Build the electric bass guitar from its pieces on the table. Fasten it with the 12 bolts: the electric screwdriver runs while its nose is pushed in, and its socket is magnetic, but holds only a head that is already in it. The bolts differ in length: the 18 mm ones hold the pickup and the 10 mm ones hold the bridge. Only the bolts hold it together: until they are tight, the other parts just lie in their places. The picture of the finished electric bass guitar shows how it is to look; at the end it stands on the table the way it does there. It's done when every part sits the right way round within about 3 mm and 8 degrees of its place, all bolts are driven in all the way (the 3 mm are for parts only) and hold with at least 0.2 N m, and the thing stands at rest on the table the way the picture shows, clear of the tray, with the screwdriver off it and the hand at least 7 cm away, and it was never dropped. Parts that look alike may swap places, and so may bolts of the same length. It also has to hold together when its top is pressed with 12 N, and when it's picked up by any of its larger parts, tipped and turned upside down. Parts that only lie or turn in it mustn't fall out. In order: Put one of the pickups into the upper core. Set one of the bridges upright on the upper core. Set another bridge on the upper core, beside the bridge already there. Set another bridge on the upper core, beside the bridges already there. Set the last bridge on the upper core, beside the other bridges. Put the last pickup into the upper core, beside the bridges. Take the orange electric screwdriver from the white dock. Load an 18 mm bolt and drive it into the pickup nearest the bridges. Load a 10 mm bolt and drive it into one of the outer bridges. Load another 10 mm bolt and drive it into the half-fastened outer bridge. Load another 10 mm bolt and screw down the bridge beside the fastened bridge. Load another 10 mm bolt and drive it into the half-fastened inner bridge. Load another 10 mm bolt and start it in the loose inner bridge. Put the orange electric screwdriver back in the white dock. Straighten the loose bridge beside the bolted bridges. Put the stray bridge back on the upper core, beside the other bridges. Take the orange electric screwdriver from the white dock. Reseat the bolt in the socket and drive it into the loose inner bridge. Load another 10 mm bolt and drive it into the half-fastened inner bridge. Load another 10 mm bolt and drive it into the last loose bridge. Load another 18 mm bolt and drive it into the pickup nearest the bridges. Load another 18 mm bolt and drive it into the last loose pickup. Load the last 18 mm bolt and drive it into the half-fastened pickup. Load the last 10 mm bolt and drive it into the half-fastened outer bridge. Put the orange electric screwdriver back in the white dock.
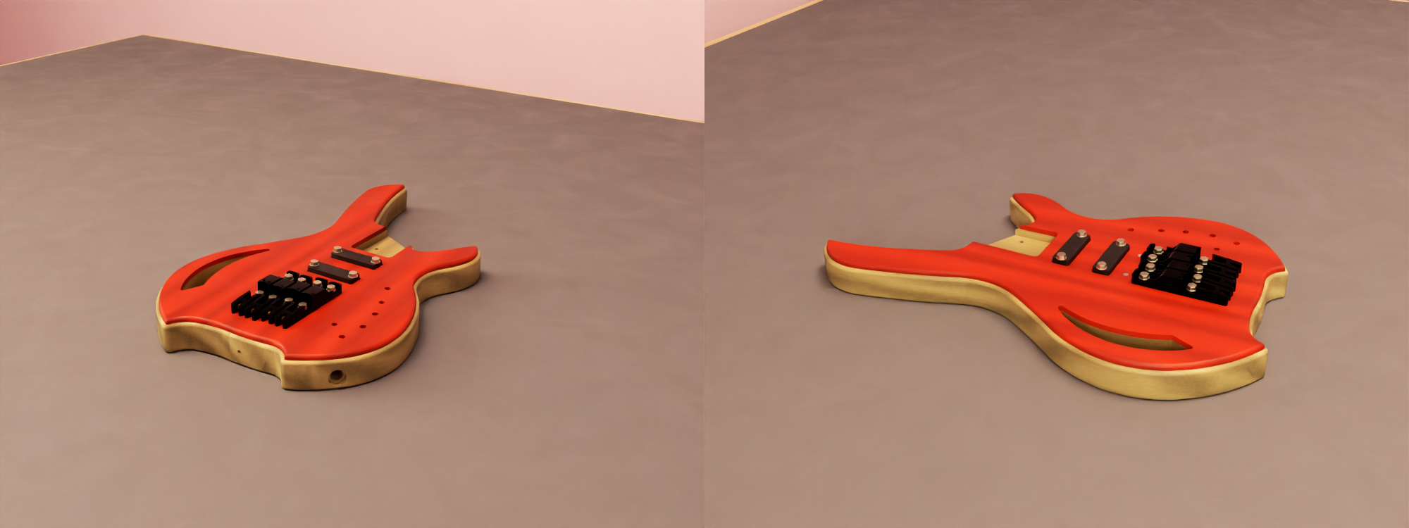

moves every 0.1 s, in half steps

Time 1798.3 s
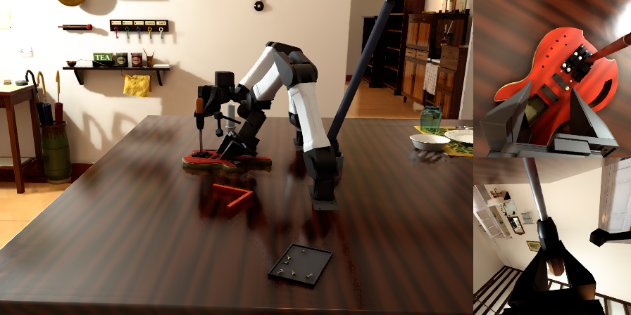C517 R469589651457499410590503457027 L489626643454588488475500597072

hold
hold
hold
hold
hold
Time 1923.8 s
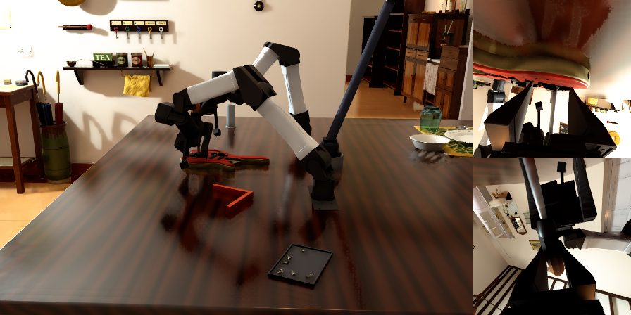C517 R466589653456498410590498456027 L471625645527563573405505531066

hold
hold
hold
hold
hold
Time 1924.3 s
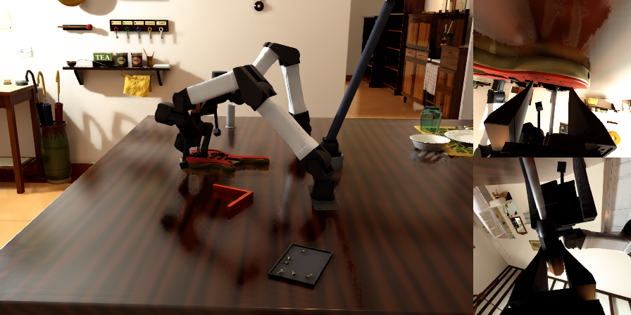C517 R466589653456498410590498456027 L471625645527563573405505531066

hold
hold
hold
hold
hold
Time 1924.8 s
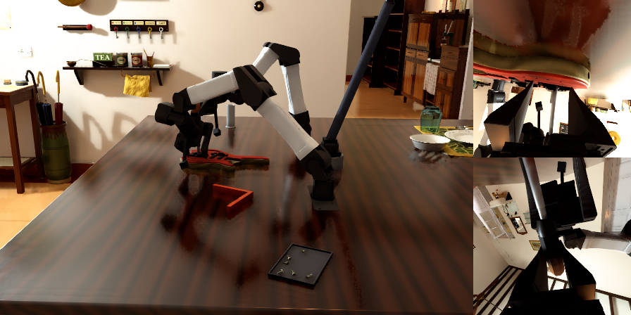C517 R466589653456498410590498456027 L471625645527563573405505531066

hold
hold
hold
hold
hold
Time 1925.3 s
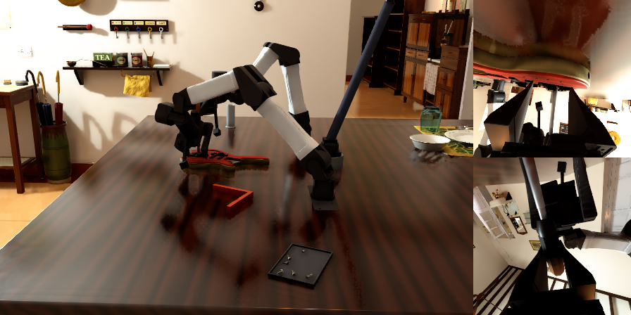C517 R466589653456498410590498456027 L471625645527563573405505531066

hold
hold
hold
hold
hold
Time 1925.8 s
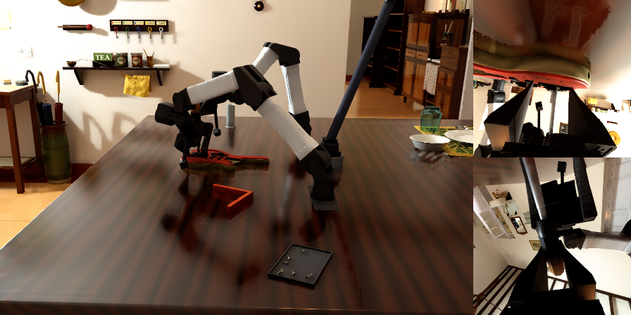C517 R466589653456498410590498456027 L471625645527563573405504531066

hold
hold
hold
hold
hold
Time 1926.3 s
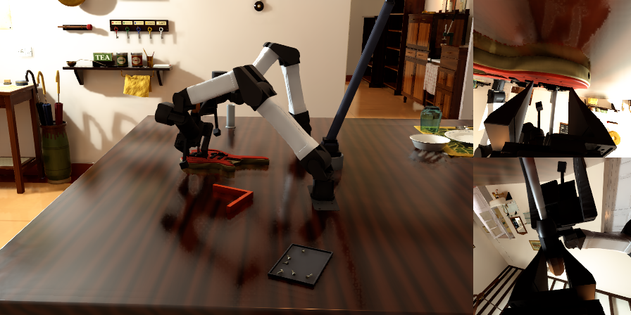C517 R466589653456498410590498456027 L471625645527563573405504531066

hold
hold
hold
hold
hold
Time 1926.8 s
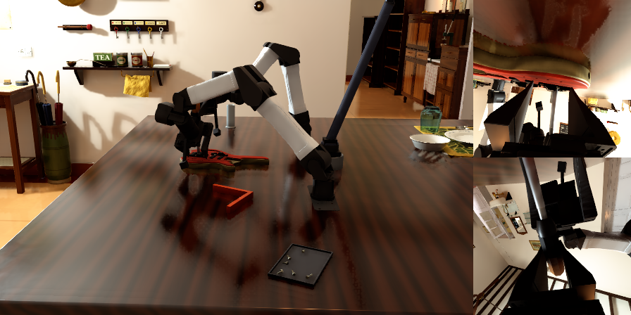C517 R466589653456498410590498456027 L471625645527563573405504531066

hold
hold
hold
hold
hold
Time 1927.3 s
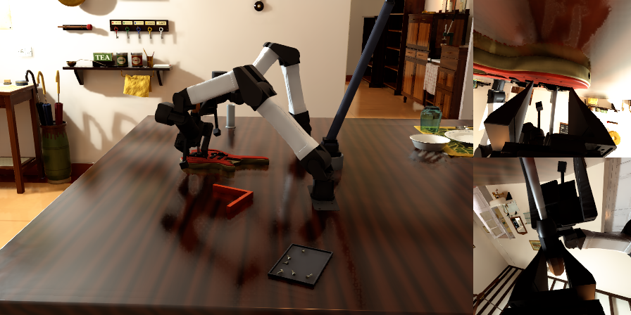C517 R466589653456498410590498456027 L471625645527563573405504531066

hold
hold
hold
hold
hold
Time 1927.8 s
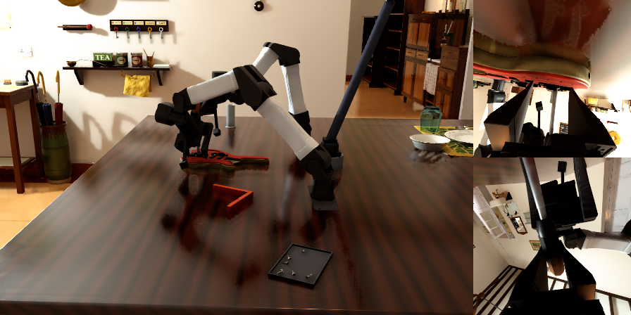C517 R466589653456498410590498456027 L471625645527563573405504531066

hold
hold
R510496492
R510492492499494504500
R511488491499494509500 L503564443
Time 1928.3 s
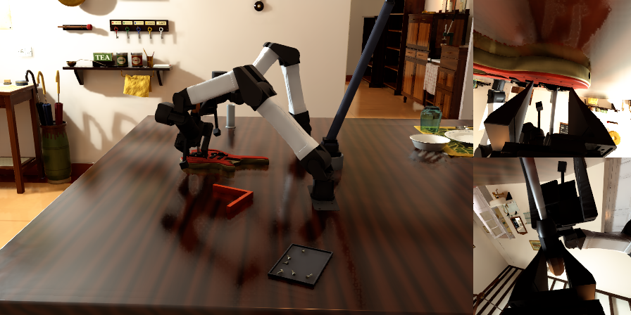C517 R466589653456498410590498456027 L471625645527563573405504531066

R512484489498494513500 L500566444
R514480487500492517500 L500566444459498503500
R515476486499492519500 L500568444
R516472487500490522500 L498568443
R517470485500490524500 L494566442
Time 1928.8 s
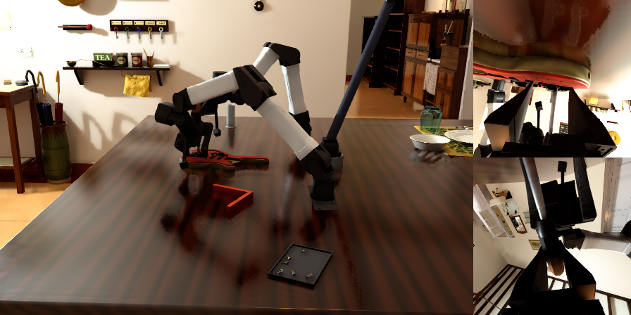C517 R466589653455497411590500455027 L471625646527563573405504531066

R517466485501490527500 L492566441458496505500
R517462485498488530500 L492568441458496505500
R520458485499488533500 L491570443
R521456483499486536500 L489568442458498508500
R523452482500484539500 L489570442
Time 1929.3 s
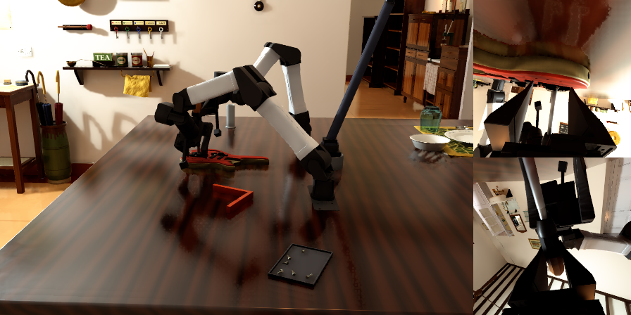C517 R467588653455497411589502455027 L470625646526563573405504531066

R523448482499484540500 L488570440457498509500
R525446481499482543500 L485570441
R525442481500482546500 L483572440
R528438481499480550500 L482572439458496512500
R528436481500480553500 L482574439
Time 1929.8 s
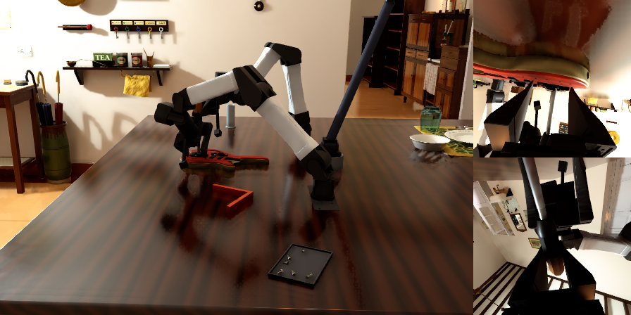C517 R468588653454496411589504454027 L470625645526563573405504530066

R531432480500478556500 L481572440
R530428477501478559500 L478572441456498514500
R533426477499478560500 L476572440
R533424477500478563500 L476574440458498515500
R535422478500476563500 L476574440
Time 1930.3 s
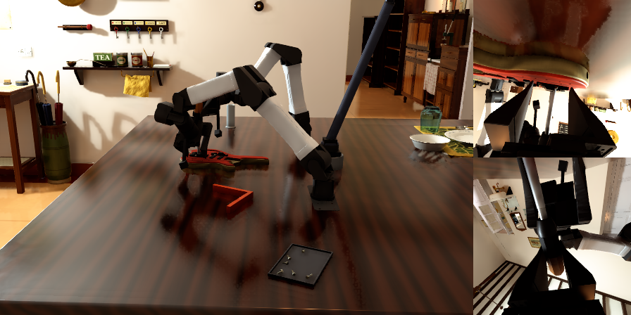C517 R468588652454495411589505454027 L469625645525563574405504529066

R536420476502476564500 L476574440457500516500
hold
hold
R532422478499476560500
hold
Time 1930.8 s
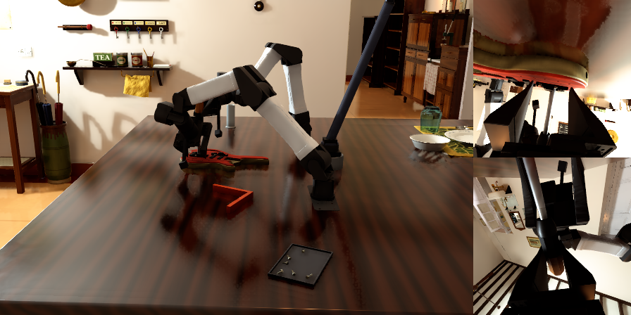C517 R469588652455495411589507454027 L469625645525563574404504529066

hold
hold
hold
hold
hold
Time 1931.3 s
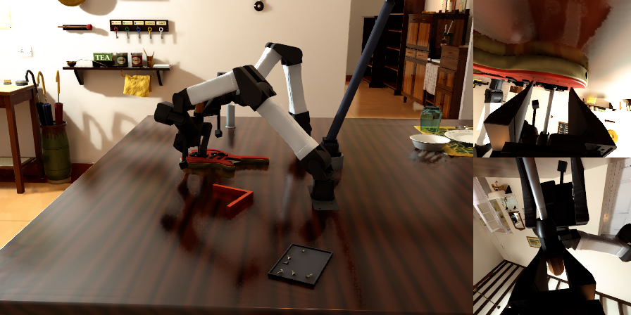C517 R469588652455495411589507454027 L469625645525563574404504529066

hold
hold
hold
hold
hold
